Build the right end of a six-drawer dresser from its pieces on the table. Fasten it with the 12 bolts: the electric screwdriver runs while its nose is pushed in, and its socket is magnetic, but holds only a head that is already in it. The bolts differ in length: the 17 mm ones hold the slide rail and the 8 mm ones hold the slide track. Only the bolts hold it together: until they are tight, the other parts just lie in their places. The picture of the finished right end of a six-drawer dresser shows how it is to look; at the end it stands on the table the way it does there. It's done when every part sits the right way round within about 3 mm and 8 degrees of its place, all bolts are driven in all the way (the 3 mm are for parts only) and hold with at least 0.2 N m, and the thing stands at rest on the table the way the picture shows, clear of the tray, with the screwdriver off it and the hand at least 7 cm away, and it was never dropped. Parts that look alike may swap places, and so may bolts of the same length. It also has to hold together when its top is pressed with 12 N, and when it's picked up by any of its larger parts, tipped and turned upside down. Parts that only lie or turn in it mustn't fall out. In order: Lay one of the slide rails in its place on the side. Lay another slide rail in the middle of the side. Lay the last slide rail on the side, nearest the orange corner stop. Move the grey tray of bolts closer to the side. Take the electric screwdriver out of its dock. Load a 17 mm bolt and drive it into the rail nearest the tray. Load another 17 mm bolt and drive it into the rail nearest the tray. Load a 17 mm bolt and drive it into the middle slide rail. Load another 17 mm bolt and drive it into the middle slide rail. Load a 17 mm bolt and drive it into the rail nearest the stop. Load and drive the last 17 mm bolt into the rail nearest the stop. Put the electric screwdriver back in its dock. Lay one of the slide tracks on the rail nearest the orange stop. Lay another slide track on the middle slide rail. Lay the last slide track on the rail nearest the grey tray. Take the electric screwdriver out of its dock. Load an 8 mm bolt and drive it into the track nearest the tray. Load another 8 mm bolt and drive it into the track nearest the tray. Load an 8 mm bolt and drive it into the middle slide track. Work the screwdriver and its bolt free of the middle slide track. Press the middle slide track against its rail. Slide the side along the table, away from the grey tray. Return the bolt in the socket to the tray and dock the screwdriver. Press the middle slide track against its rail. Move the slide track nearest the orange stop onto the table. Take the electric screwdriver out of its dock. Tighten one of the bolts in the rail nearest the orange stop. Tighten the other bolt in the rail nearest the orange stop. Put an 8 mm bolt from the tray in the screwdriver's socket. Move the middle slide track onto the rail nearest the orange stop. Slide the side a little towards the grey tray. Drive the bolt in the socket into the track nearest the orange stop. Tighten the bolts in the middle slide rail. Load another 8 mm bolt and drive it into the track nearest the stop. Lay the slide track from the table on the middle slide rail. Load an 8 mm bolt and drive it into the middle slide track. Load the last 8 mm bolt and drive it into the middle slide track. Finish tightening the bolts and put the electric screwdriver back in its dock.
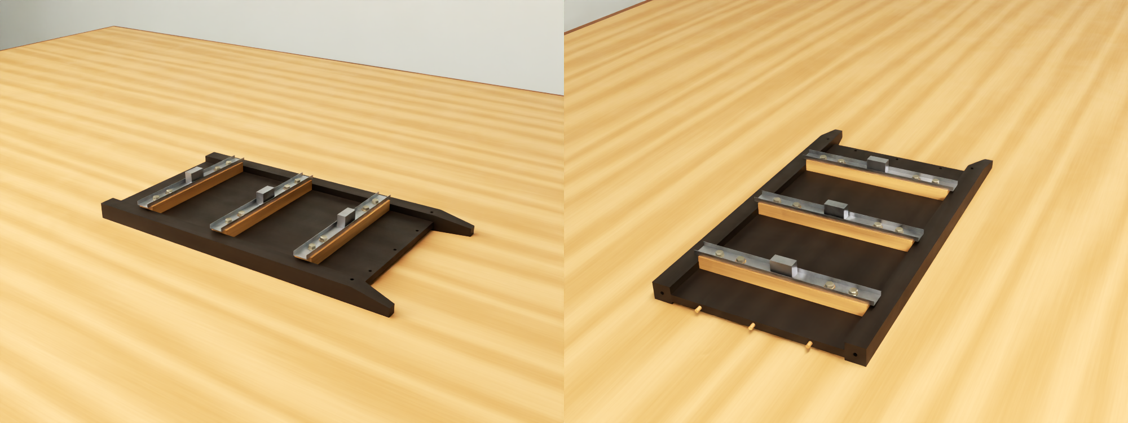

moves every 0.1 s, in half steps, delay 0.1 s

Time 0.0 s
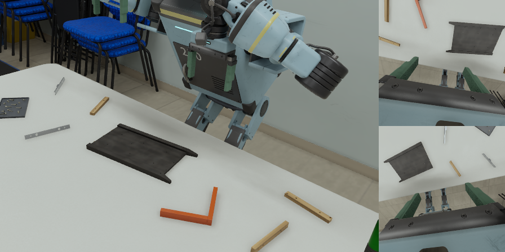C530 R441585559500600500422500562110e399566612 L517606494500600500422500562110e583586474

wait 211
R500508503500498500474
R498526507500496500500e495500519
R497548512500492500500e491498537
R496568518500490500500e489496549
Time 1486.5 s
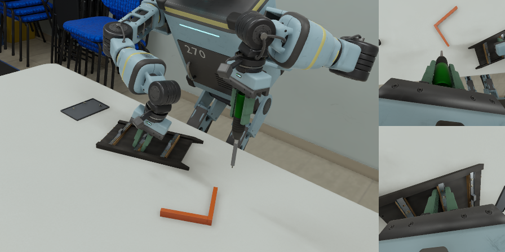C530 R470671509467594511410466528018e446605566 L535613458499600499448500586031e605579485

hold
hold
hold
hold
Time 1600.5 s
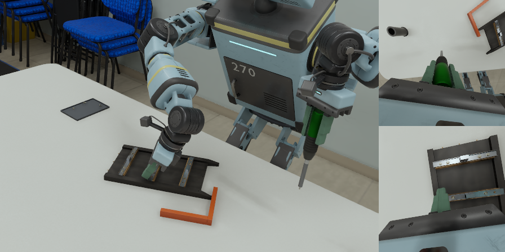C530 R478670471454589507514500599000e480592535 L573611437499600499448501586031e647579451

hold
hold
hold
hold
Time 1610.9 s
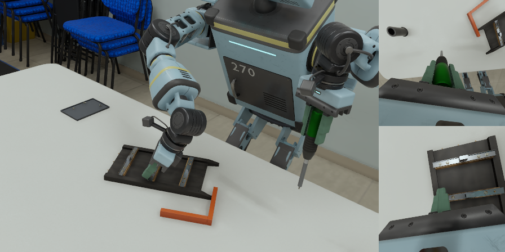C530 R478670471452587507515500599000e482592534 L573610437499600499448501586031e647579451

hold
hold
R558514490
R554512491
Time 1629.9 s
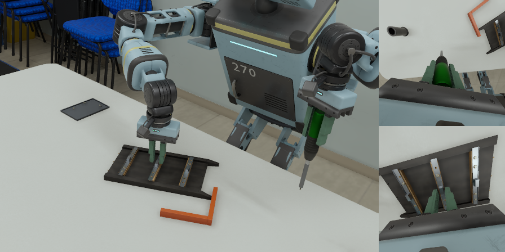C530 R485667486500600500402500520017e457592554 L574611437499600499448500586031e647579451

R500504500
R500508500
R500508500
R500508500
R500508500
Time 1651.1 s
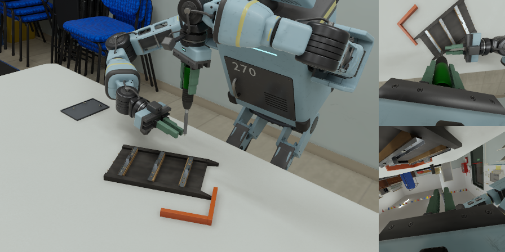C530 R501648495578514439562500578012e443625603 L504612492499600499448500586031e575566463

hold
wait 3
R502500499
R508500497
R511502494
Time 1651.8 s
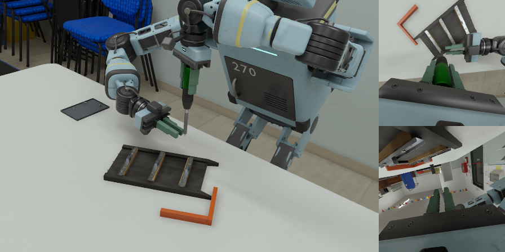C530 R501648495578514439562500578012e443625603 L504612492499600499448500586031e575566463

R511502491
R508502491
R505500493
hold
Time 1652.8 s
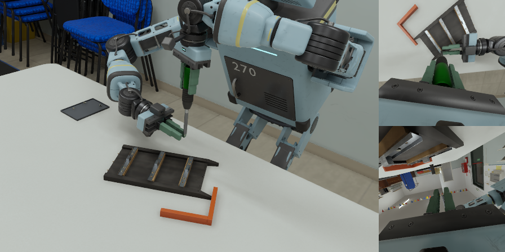C530 R503648493578514439562500578012e444626601 L504612492499600499448500586031e575566463

hold
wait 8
R502500499
R506500498
R508500497
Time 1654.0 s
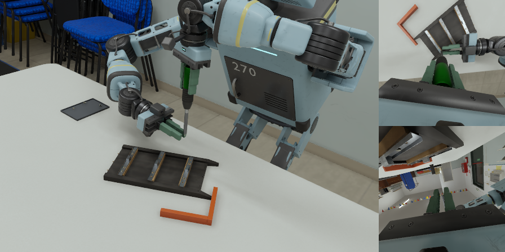C530 R503648493578514439562500578012e444626601 L504612492499600499448500586031e575566463

R508500497
R505500496
R503500498
hold
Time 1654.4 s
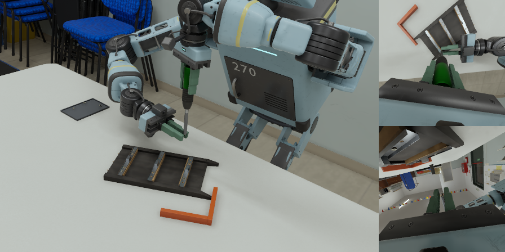C530 R504648492578514439562500578012e444626600 L504612492499600499448500586031e575566463

hold
hold
hold
hold
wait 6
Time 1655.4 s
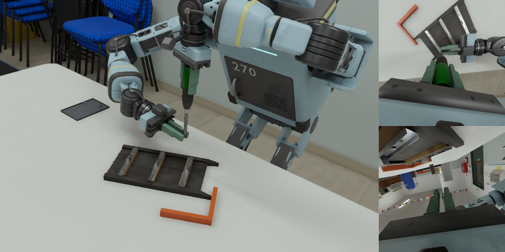C530 R504648492578514439562500578012e444626600 L504612492499600499448500586031e575566463

hold
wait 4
R500500500500500500488
hold
hold
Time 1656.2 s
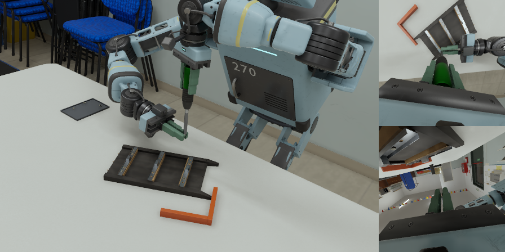C530 R504649492578514439562500578002e444626600 L504612492499600499448500586031e575566463

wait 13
L503498500
L503494500
L504490499
R500500500 L506486501
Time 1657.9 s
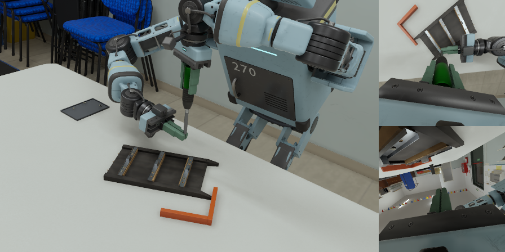C530 R505648492578514439562500579002e444626599 L504612492498600498448500586031e575566463

L504480502
L503476500
L500478500
L500486500
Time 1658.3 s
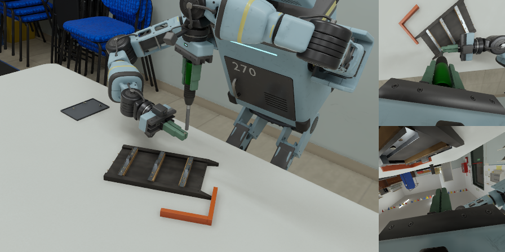C530 R505648492578514439562500578002e444626599 L505608492499600499448500586031e576564463

hold
hold
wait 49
R495498507
R481492518
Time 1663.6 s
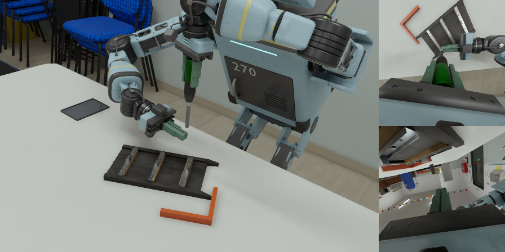C530 R504648492578514439562500579002e444626599 L505607492499600499448500586031e576563463

R461486531501500504500
R442484546498498514500
R429488556498494530500
R424498562498490550500
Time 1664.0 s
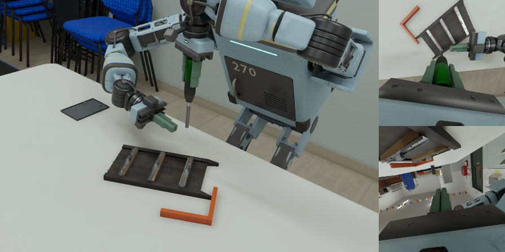C530 R495646500577519439561505579002e442622607 L505607492499600499448500586031e576564463

R422506566498484565500e483418549
R421510567498478572500
R418512570501474573500
R417514573504468570500
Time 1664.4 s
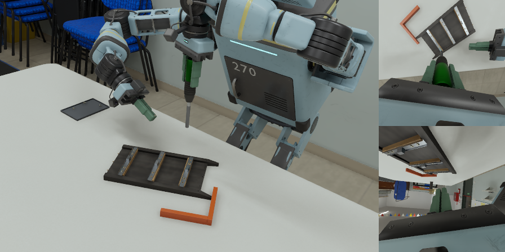C530 R478647514567553448542532585002e439607618 L505607492499600499448500586031e576563463

R416514574506466566500
R416516568509466559500
R418518567509466554500e502474522
R419518566510468545500 Le500500500
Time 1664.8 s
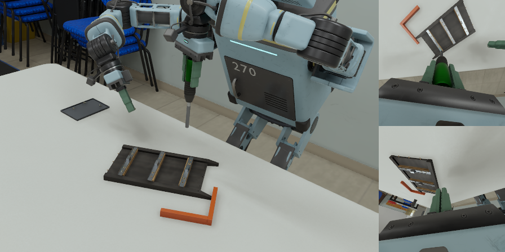C530 R460650529546581464503539592002e439599625 L505607492499600499448500586031e576563463

R421520567511470540500
R418522570512472534500
R419530571513472530500
R418524567512474529500 L500498500
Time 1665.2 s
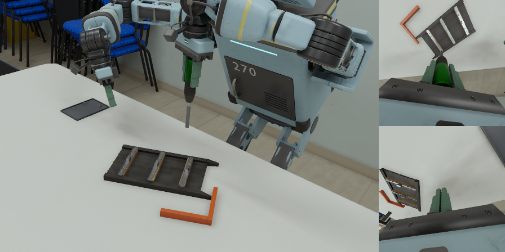C530 R443655544527594479473529592002e440595631 L505607492499600499448500586031e575564463

R418524567514474527500
R419524569514474527500
R424522568515474526500
R430520560516476523500
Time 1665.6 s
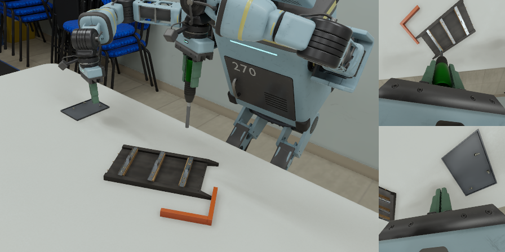C530 R425660559511599492451513586002e442596636 L505607492499600499448500586031e576564463

R446524545514482517500
R470532526507490509500
R489528511
R495514504501498502500
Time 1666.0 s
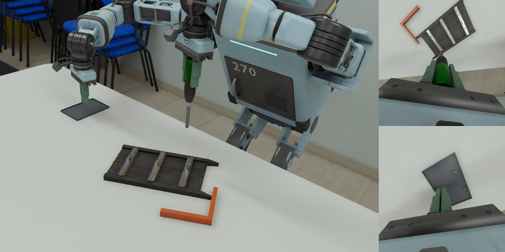C530 R416666567501600500441501581002e443597638 L505607492499600499448500586031e576564463

R498504501
hold
hold
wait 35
R501506502
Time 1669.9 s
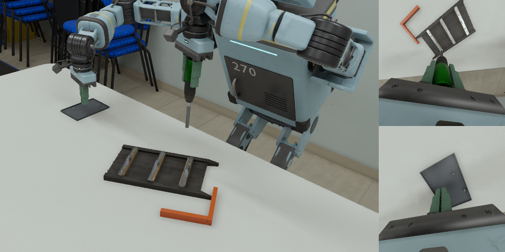C530 R415667567501600501440500580002e443597638 L505607492499600499448500586031e576564463

R502518506
R503528508
R502530506
R502526503
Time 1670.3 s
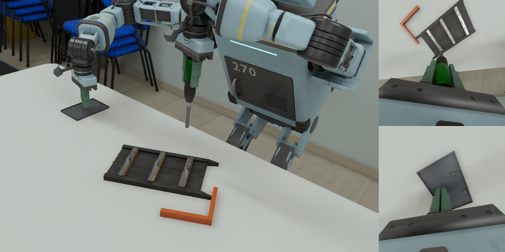C530 R416671568501600501440500580002e443598638 L505607492499600499448500586031e576564463

R501518502
R500510500498500501500
hold
hold
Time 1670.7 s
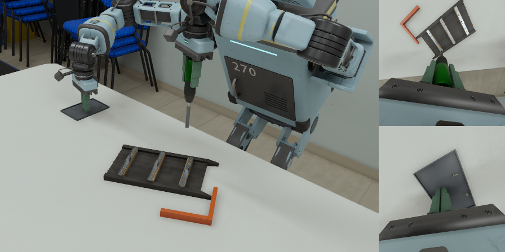C530 R416674569500600500440500580002e443599638 L505607492499600499448500586031e576564463

hold
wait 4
R500500500500500500514
R500500500500500500507
hold
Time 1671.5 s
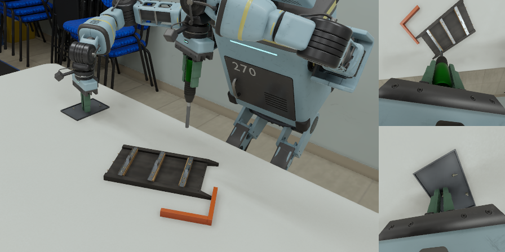C530 R416674569500600500440500580015e443599638 L505607492499600499448500586031e576564463

hold
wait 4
R500494500
R499478498
R495460494
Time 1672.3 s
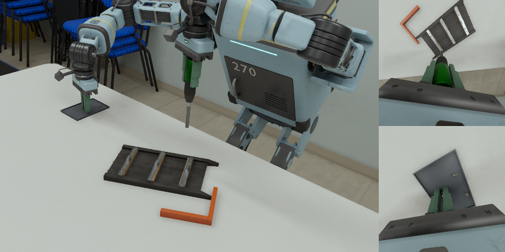C530 R416674569500600500440500580008e443599638 L505607492499600499448500586031e576564463

R484444487
R478440482
R479452483
R483470488
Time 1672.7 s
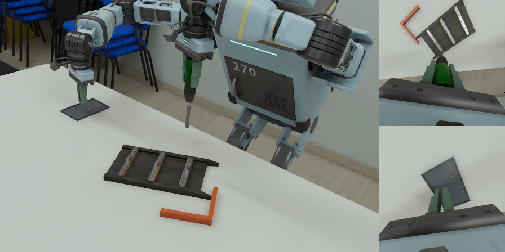C530 R413663566500600500440500580008e442597637 L505607492499600499448501586031e576564463

R493488495
R499496498
Re499492498
hold
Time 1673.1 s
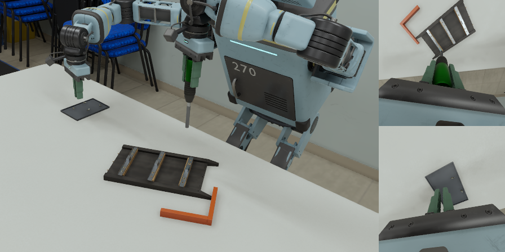C530 R411659565500600500440500580008e442597635 L505607492499600499448500586031e576564463

hold
hold
hold
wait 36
L505498493
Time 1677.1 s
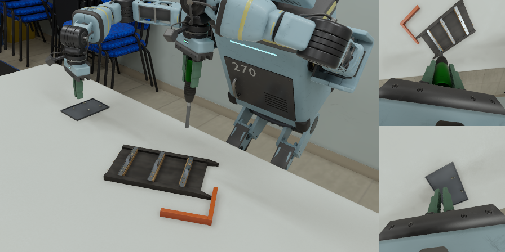C530 R411659565500600500440500580008e442596635 L505607492499600499448500586031e576564463

L517500479
L532500462
L548500447e555504470
L558498434
